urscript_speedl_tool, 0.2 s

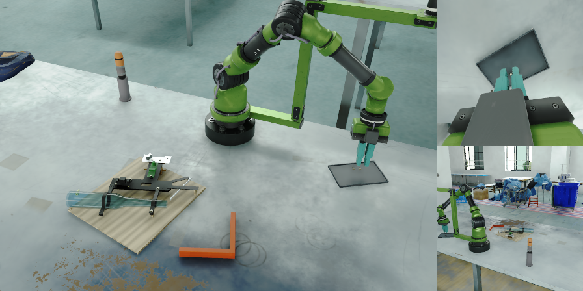R 417 737 915, -4 99 -16, -98 -1 19, 11. Camera 787, 0 60 80, 100 0 0

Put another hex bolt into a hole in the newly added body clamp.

speedl(in_tool([-0.020, -0.006, 0.033, 0.00, 0.00, 0.00]), a=5)
rq_move(225)
